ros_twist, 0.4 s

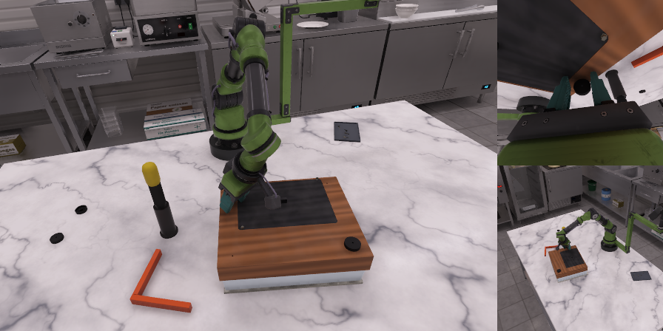R 418 -69 117, -34 -25 -90, 58 -81 1, 39. Camera 941 -127 592, -80 16 -58, 23 97 -5

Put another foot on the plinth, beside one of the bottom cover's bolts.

twist: {linear: {x: 0.000, y: -0.001, z: 0.002}, angular: {x: 0.00, y: 0.00, z: 0.00}}
gripper: {position: 0.034}
